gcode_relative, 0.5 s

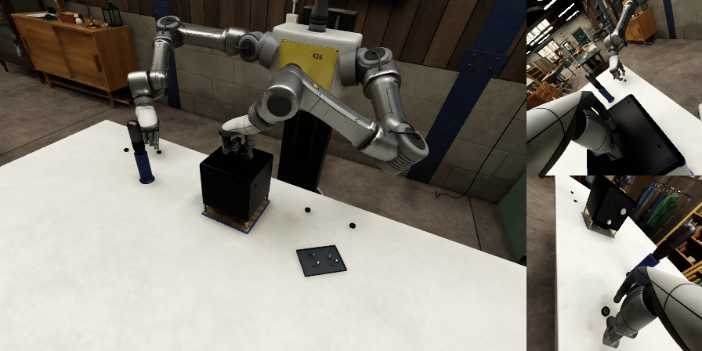R 488 -432 31, 0 0 -100, 71 71 0, 15, tips 16 29 122, 18 73 124, 7 47 80, -11 44 72. L 597 -12 190, -1 -1 -100, 0 100 -1, 0, tips 18 -43 122, 19 -61 123, 7 -49 68, -11 -47 60. Base. Camera 1117 276 599, -73 -30 -62, -43 90 7

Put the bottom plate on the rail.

T2 G91 G1 X0.0 Y0.0 Z0.0 A0.0 B0.0 C0.0 S21.2
T2 M100 (thumb) -2.9 19.1 -0.2
T2 M100 (index) -2.4 -18.6 0.2
T2 M100 (middle) 0.0 2.2 9.9
T2 M100 (ring) 0.0 3.2 8.7
